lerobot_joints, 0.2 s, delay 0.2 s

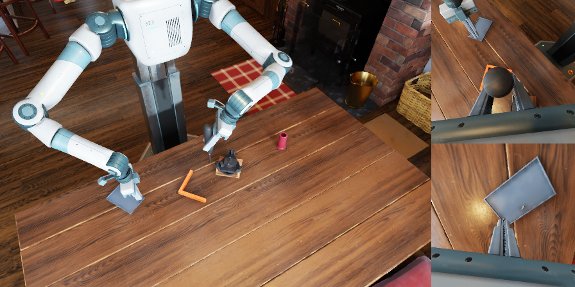R joints 61 59 -95 101 74 -59 -29, 510 -361 47, -2 12 -99, -96 28 5, 2. L joints 66 22 -71 94 91 -82 -53, 551 -37 250, -24 -43 -87, -87 50 0, 37. Torso joints 833. Base. Camera 1318 -409 1220, -58 31 -75, 49 87 -2
{"right_j1.pos": 61.1, "right_j2.pos": 58.9, "right_j3.pos": -95.4, "right_j4.pos": 101.0, "right_j5.pos": 73.6, "right_j6.pos": -59.4, "right_j7.pos": -28.8, "right_grip.pos": 1, "left_j1.pos": 65.6, "left_j2.pos": 21.6, "left_j3.pos": -70.9, "left_j4.pos": 93.9, "left_j5.pos": 91.1, "left_j6.pos": -82.0, "left_j7.pos": -53.1, "left_grip.pos": 29, "t1.pos": 833.3, "forward.pos": 0.0, "left.pos": 0.0, "turn_left.pos": 0.0}

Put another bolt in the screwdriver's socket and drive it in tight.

{"right_j1.pos": 58.4, "right_j2.pos": 58.5, "right_j3.pos": -89.7, "right_j4.pos": 98.5, "right_j5.pos": 89.1, "right_j6.pos": -54.0, "right_j7.pos": -6.8, "right_grip.pos": 0, "left_j1.pos": 65.7, "left_j2.pos": 21.7, "left_j3.pos": -70.9, "left_j4.pos": 94.0, "left_j5.pos": 91.2, "left_j6.pos": -82.1, "left_j7.pos": -53.0, "left_grip.pos": 0, "t1.pos": 832.9, "forward.pos": 0.0, "left.pos": -0.1, "turn_left.pos": 0.0}
